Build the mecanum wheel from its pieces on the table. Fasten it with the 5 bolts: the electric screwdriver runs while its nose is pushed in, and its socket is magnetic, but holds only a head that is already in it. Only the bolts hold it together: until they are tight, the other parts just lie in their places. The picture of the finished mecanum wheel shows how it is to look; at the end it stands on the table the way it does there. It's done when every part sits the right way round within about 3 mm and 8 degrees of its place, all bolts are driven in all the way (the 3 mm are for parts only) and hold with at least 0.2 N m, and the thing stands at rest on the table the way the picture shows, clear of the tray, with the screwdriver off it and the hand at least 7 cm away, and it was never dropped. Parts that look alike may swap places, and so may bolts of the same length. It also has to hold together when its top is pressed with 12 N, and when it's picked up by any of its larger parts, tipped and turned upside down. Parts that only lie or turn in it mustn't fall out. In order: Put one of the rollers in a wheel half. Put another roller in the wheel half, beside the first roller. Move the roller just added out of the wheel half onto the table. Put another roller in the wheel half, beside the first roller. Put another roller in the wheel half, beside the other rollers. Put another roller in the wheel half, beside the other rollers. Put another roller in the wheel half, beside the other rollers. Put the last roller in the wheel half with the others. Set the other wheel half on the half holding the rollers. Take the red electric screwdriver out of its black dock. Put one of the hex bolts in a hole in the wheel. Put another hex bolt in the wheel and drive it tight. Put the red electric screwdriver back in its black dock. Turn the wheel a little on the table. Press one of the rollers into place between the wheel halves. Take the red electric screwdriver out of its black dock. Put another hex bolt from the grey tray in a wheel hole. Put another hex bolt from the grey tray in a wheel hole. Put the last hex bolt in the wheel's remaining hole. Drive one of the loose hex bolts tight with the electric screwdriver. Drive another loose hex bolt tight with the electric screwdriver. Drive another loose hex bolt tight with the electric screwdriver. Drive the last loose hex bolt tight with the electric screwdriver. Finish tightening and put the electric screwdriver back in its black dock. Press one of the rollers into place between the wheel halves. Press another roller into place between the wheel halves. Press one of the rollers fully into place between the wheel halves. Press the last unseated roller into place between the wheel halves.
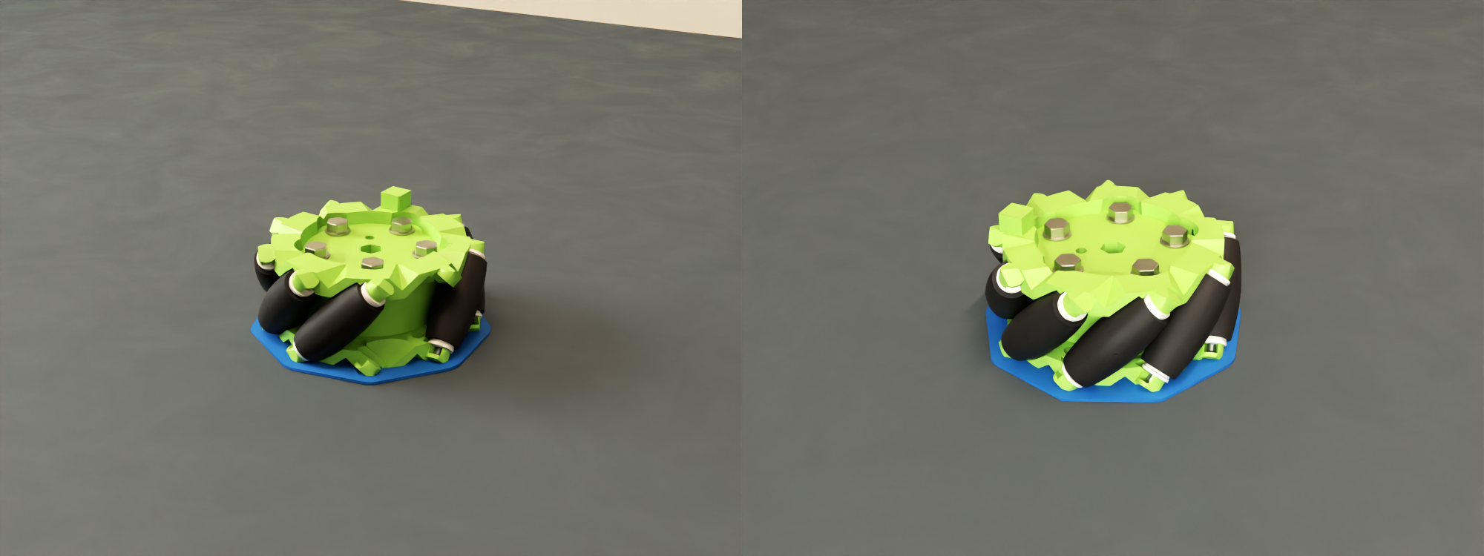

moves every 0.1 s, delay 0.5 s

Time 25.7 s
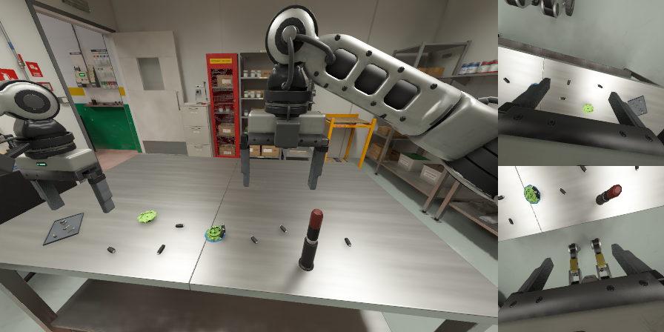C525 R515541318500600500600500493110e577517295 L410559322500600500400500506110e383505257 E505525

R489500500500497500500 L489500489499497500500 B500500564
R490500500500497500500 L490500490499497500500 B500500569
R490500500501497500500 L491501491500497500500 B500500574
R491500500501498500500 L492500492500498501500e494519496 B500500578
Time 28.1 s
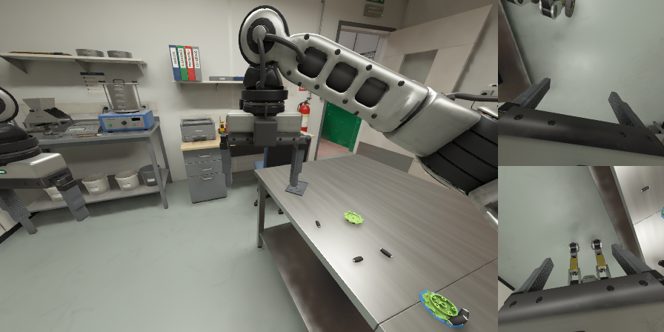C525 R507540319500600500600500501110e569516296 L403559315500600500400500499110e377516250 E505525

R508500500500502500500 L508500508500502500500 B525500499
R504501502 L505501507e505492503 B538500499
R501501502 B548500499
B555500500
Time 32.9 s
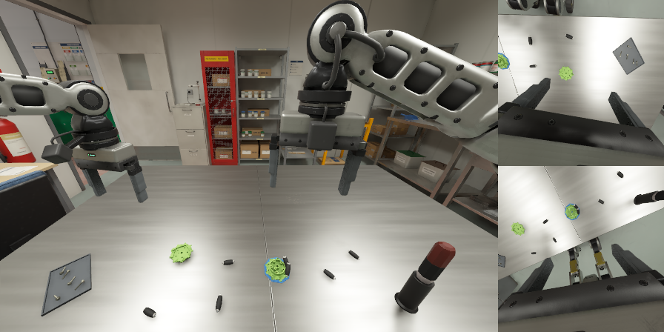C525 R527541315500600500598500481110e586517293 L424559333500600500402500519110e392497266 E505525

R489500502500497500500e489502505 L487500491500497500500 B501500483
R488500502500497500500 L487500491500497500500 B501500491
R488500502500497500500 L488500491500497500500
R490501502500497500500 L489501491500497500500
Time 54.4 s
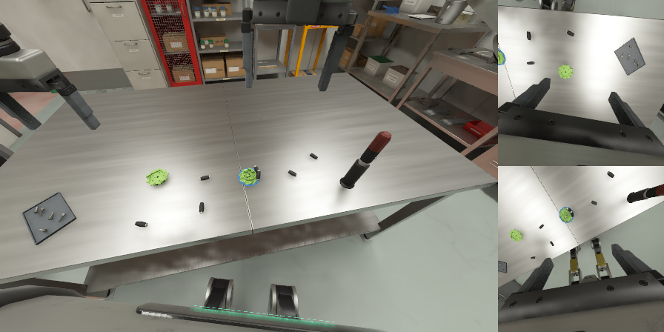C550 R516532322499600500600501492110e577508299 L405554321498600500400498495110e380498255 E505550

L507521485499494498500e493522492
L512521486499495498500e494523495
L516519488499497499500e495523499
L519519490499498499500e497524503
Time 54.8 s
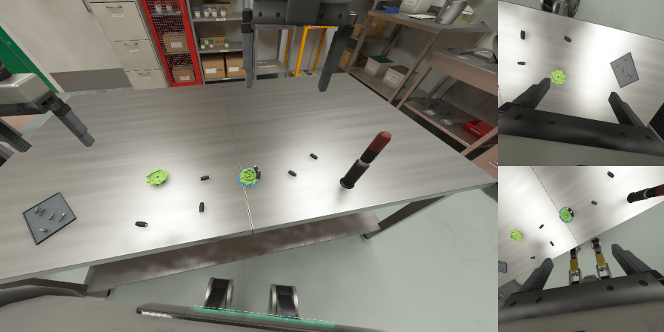C550 R516532322499600500600501492110e577508299 L402561313499600498402498482110e377504248 E505550

L521516493e498523506
L523514493500501499500
L523512495
L523510496500502500500
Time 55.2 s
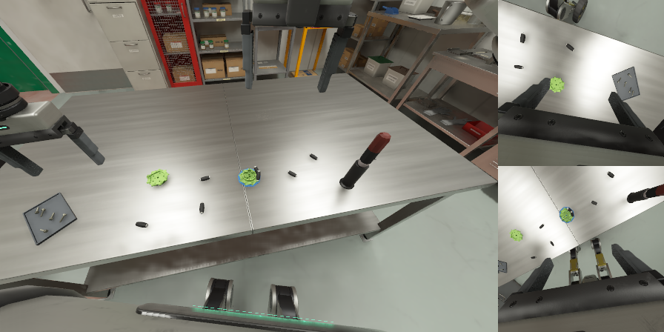C550 R516532322500600500600500492110e578508299 L406570307502600496403501474110e374514244 E505550

L521508497501503500500
L519506497502503501500e502510511
L517504497502503501500
L515503498502503501500e502504510
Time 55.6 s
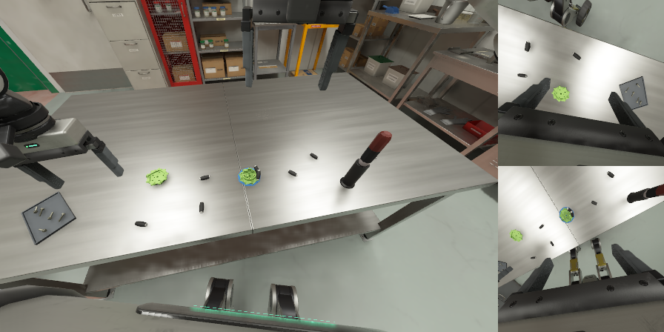C550 R516532322499600500600500492110e577508299 L415576304503600496404502474110e373522246 E505550

Re499503500 L512503498501502501500
L509501499501501501500e501501507
Re498502499 L506501499
L503499500501501500500e500494502
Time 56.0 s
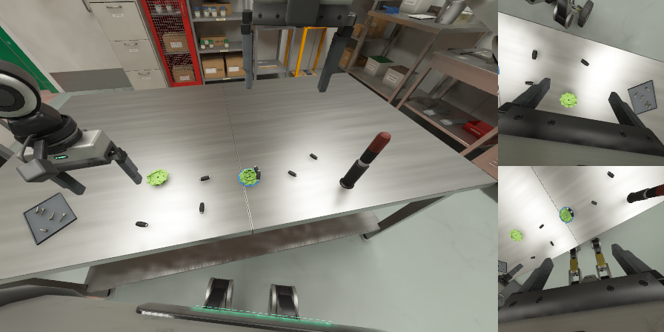C550 R516533322500600500600500492110e578509299 L424580302502600498403501477110e373530251 E505550

hold
hold
hold
hold
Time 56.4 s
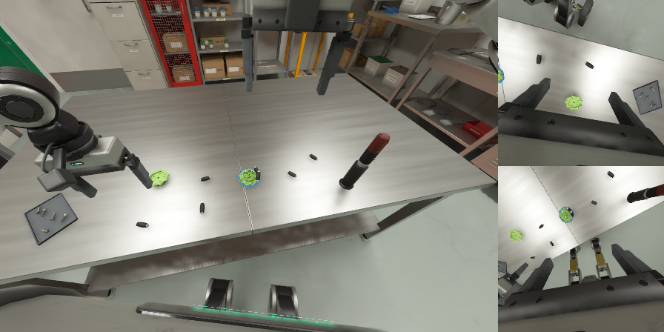C550 R516534322500600500600500492110e578510299 L429582302500600500402500480110e374535255 E505550

hold
hold
hold
hold
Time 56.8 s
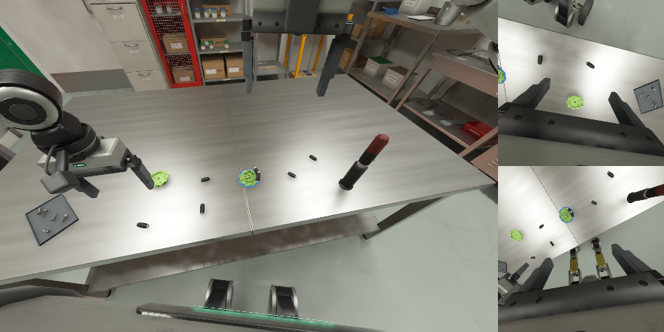C550 R516534322500600500600500492110e578510299 L429582302500600500402500481110e374533255 E505550

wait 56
L500500500500500500496
R500498500 L499502499499498500500
R501494500500500500494e501492497 L498504498497495499491
R506492499e507488494 L497509497493489498500
R514494498500500500484e514488491 L495514495489482496486
R523501499e524490488 L494519493487476494500
R531510499500500500472e532492484 L493521493485472492485
R537516498e537493479 L493522494484470489500
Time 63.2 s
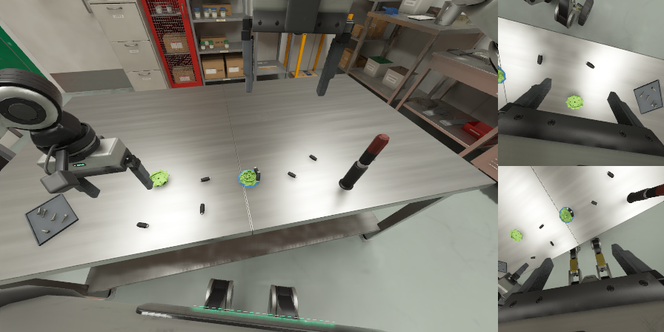C550 R516534322500600500600500492110e578509299 L429582302500600499402500480106e374533255 E505550

R541520498500500500483e538493474 L494523495485469487486
R542521497e536498474 L494522495487469486500
R542522495500500500488 L495521496488470485488
R542523495 L495521498490471484500
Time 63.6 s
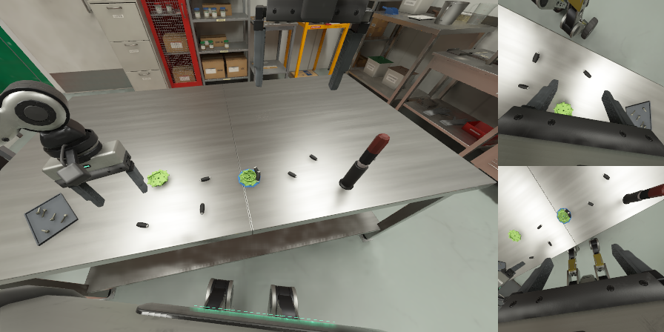C550 R522532321500600500600500492110e584504296 L427588299508599486410501456083e374533254 E505550

R543524496499500500489 L495522499492471484493
R543523497 L494522499495475486500
R542523497500500499491 L495521500497481489500
R538521497e521512476 L497517500499488493500
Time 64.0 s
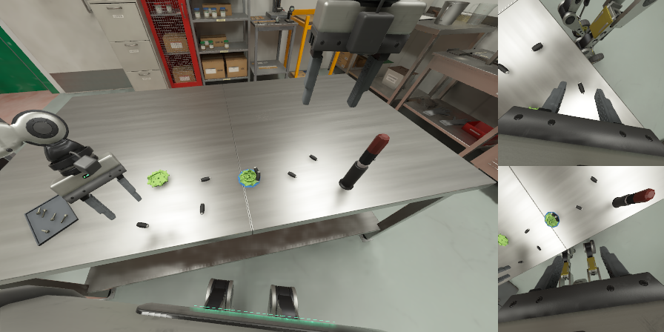C550 R539540321499600500600501492070e600502285 L424598297535590474439501421054e373529249 E505550

R534518497500500499497 L499513500499494496500
R526514498 L499509500
R517510499
R509505500
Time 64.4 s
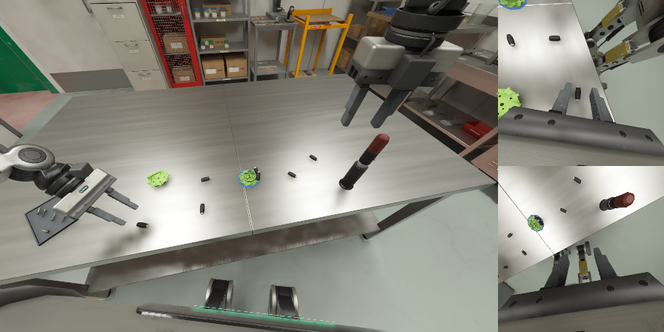C550 R557550319499600500600501492047e613510276 L422607296564575484476500403035e372526246 E505550

R503502499
hold
hold
hold
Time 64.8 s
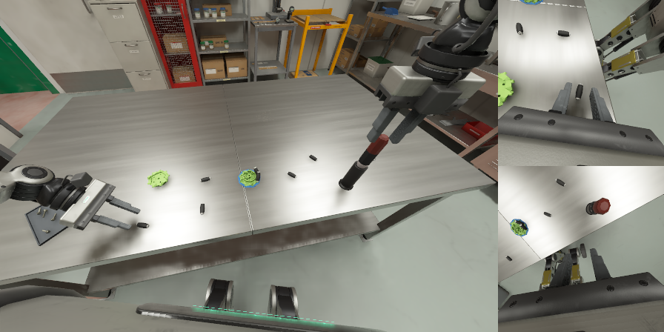C550 R572558318500600500600500492035e621516267 L421613297571570491488500401035e372528247 E505550

hold
hold
hold
hold
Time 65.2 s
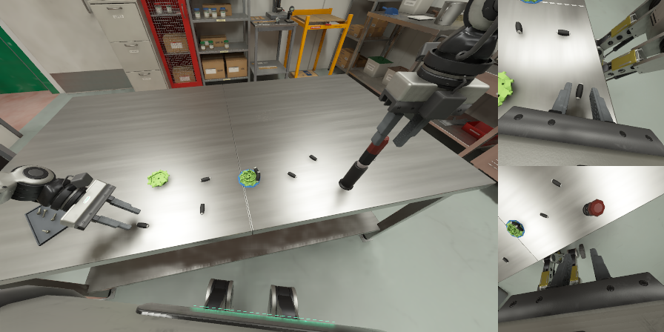C550 R574559318500600500600500492035e622517265 L421614297570570491488500401035e372528247 E505550

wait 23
L501503500
L502508499
L502513498500501500500
L502516498500502500500
L501516498
L501513499
L500510500
L500507500
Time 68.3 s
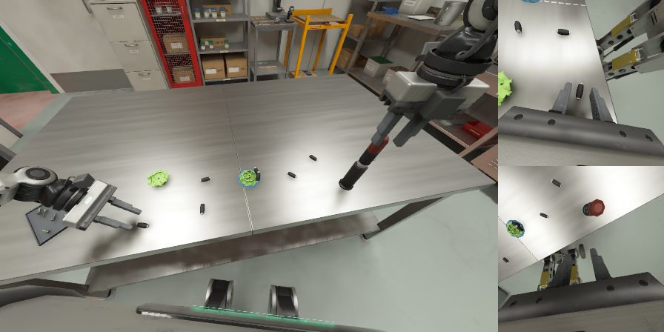C550 R574559318500600500600500492035e622517265 L422616296570570491487500401035e373530248 E505550

L500505500
L500506500
hold
hold
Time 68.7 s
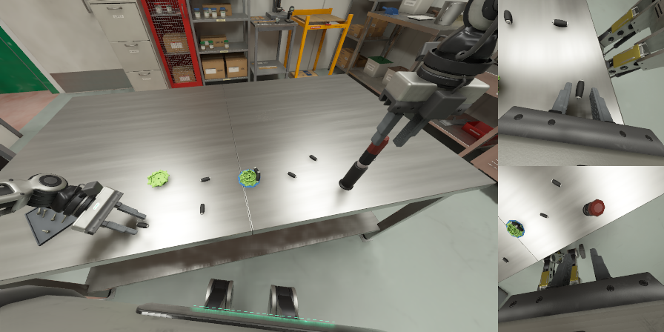C550 R574559318500600500600500492035e622517265 L422622296570570490486500401035e373534250 E505550

hold
hold
hold
hold
hold
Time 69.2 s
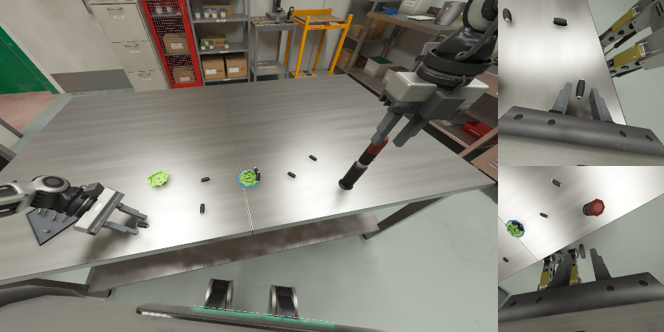C550 R574560318500600500600500492035e622517266 L422622296571570490486500401034e373534250 E505550

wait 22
L499502501500501501500
L499498502500502501492
L499497502500502501500
hold
L499499500501500501496
hold
L500500500500500500500
hold
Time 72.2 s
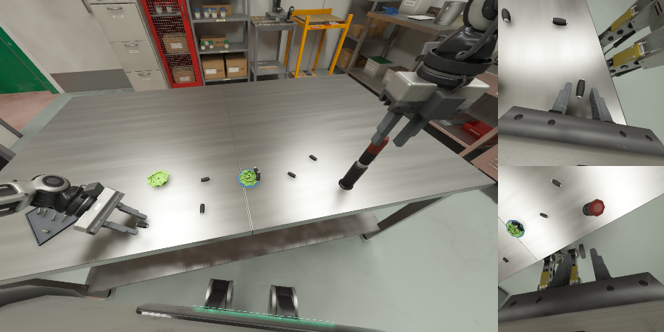C550 R574559318500600500600500492035e622517265 L422622296570570489484500401033e373534250 E505550

L500501501500500500492
hold
L500500500500500500494
hold
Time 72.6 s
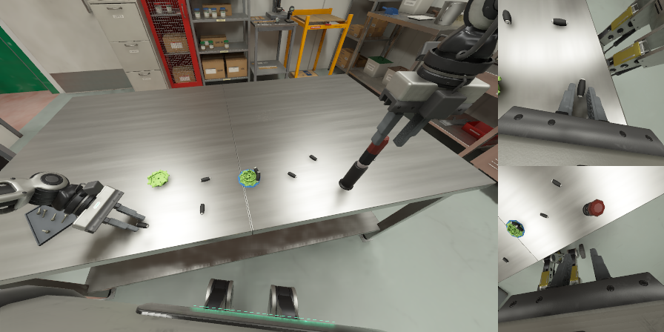C550 R574559318500600500600500492035e622517265 L421621296570571489484500401022e373534250 E505550

hold
hold
L500500500500500500495
hold
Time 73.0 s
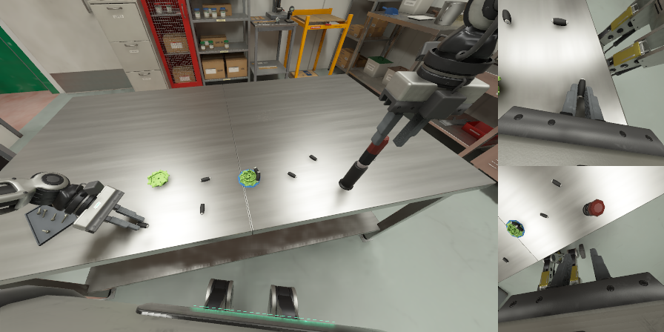C550 R574559318500600500600500492035e622517265 L422621296570571488484500401014e373534250 E505550

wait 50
L500496500
L501491500
L502485500500501500500
L503480501500503501500
L509480504501507503500
L518484507501513504500
L528489509502520506500
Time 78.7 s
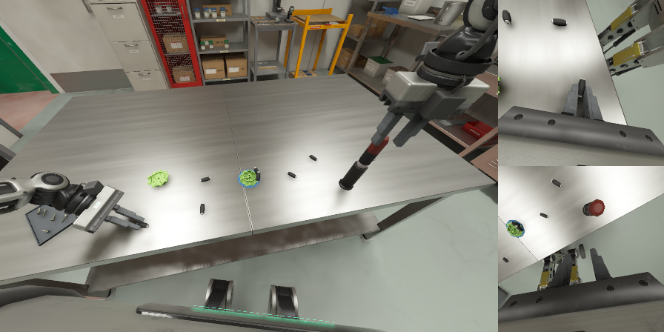C550 R574559318500600500600500492035e622517265 L422621296570571488484500401012e373534250 E505550

L534494510504526509500
L538498513506529510500
L539499516508530510500
L539499517509530510500e527531547
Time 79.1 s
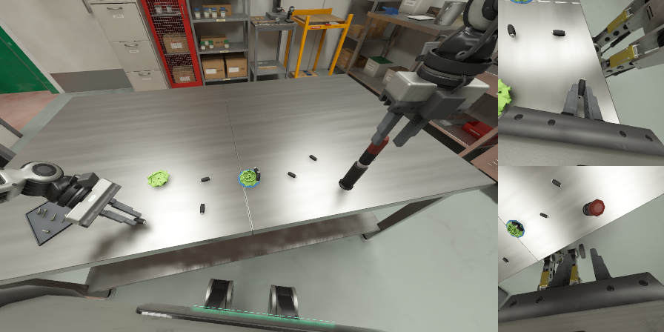C550 R574559318500600500600500492035e622517265 L425612297566573484476500403012e373532250 E505550

L540499517510531509500
L541499519510531507500
L542498520511530505500
L541498520512530504500
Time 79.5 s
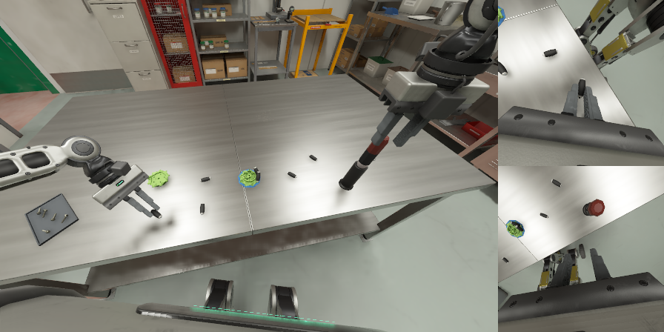C550 R574559318500600500600500492035e622517265 L437610302550581468446501416012e376543259 E505550

L541498520512531503500
L541499520512531502500
L542499520513530500500
L543499520513530498500
